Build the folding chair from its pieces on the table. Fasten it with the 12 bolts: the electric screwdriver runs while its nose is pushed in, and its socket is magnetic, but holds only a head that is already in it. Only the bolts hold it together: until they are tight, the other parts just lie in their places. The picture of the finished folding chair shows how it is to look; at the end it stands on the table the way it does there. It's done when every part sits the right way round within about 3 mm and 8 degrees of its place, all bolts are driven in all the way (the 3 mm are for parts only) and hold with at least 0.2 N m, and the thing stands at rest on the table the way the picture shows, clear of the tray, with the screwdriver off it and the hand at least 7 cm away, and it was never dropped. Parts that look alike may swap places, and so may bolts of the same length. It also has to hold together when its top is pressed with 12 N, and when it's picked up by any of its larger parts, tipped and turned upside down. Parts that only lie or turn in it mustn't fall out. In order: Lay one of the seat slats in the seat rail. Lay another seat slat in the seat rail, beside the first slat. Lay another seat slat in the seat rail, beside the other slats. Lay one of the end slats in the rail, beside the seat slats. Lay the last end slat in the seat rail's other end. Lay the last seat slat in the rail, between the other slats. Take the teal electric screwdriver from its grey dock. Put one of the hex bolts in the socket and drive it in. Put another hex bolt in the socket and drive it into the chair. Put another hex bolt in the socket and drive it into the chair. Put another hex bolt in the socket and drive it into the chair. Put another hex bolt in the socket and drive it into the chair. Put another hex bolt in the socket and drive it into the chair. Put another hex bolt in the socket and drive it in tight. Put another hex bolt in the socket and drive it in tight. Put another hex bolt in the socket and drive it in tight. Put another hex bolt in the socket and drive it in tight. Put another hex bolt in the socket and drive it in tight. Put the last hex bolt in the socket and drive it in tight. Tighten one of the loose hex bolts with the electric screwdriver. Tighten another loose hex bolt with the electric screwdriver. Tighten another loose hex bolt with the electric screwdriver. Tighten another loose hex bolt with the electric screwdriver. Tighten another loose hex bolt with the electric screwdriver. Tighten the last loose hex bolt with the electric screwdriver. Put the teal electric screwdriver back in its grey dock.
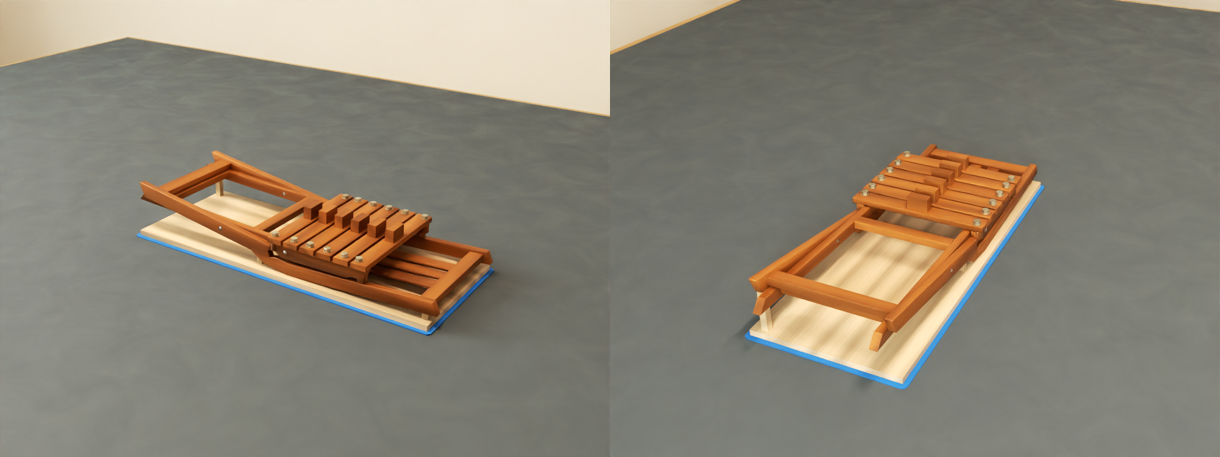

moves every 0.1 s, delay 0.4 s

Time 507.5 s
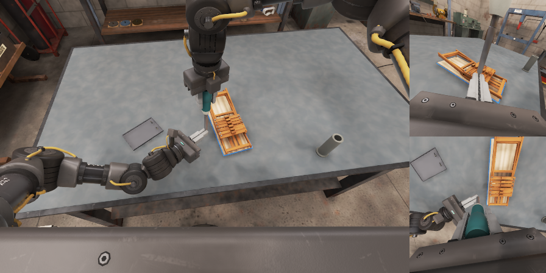C558 R503616351499600501587500549034e558527330 L503654352571518568570500428002e396618301 E500558

L498499499
L500498499
hold
hold
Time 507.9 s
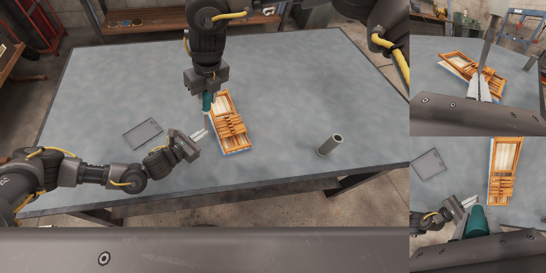C558 R503616351499600501587500549034e558527330 L503654352571518568570500428002e396618301 E500558

L501499500
hold
hold
hold
hold
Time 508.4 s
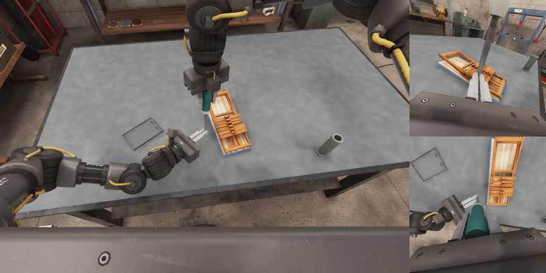C558 R503616351499600501587500549034e558526330 L503653351571518568570500428002e396617301 E500558

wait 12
L500499500501500499500
L500496500503500497500
R499500499500501500500 L501494501505500494500
L501492501507500492500
L501493500508500491500
R500501499 L500494500507499494500
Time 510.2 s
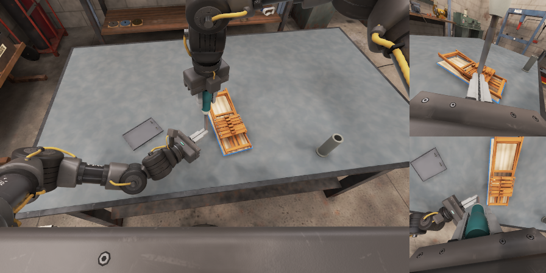C558 R503616351499600501587500549034e558526330 L503653352571516569570500428002e396618300 E500558

hold
L500498501
L501501500
R500502500500498500500
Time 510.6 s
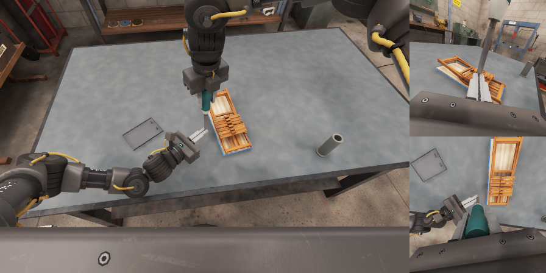C558 R503615351500600501587500549034e557526330 L503652352572505569569499428002e398621298 E500558

R500502499500495500500 L500500500500500499500
R500502499500494500500 L500499500
R500501499500495500500
R501501500500497500500
